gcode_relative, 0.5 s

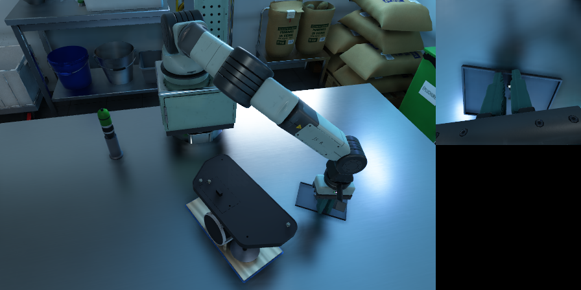R 454 307 779, 0 0 -100, -22 -98 0, 13. Camera 883 -114 1517, -70 16 -69, 20 98 2

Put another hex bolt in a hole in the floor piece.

G91 G1 X0.0 Y0.0 Z2.5 A0.0 B0.0 C0.0 S0.3
